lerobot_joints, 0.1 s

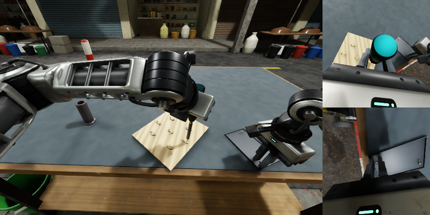R joints 47 70 -45 125 -99 101 -55, 344 -296 19, -1 0 -100, 97 25 -1, 12. L joints 92 16 -80 119 -125 81 -111, 414 -80 158, 58 -41 -71, -57 -82 0, 35. Torso joints 253. Base. Camera 127 4 380, 79 4 -61, 5 -100 0
{"right_j1.pos": 47.1, "right_j2.pos": 69.7, "right_j3.pos": -45.4, "right_j4.pos": 125.3, "right_j5.pos": -99.0, "right_j6.pos": 100.8, "right_j7.pos": -55.2, "right_grip.pos": 11, "left_j1.pos": 92.1, "left_j2.pos": 16.3, "left_j3.pos": -79.9, "left_j4.pos": 119.2, "left_j5.pos": -124.8, "left_j6.pos": 81.1, "left_j7.pos": -111.1, "left_grip.pos": 31, "t1.pos": 253.1, "forward.pos": 0.0, "left.pos": 0.0, "turn_left.pos": 0.0}

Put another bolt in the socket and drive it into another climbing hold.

{"right_j1.pos": 46.9, "right_j2.pos": 69.8, "right_j3.pos": -45.5, "right_j4.pos": 125.4, "right_j5.pos": -99.2, "right_j6.pos": 100.5, "right_j7.pos": -55.3, "right_grip.pos": 10, "left_j1.pos": 92.1, "left_j2.pos": 16.3, "left_j3.pos": -79.8, "left_j4.pos": 119.2, "left_j5.pos": -124.7, "left_j6.pos": 81.2, "left_j7.pos": -111.2, "left_grip.pos": 0, "t1.pos": 253.0, "forward.pos": -0.1, "left.pos": 0.0, "turn_left.pos": 0.0}
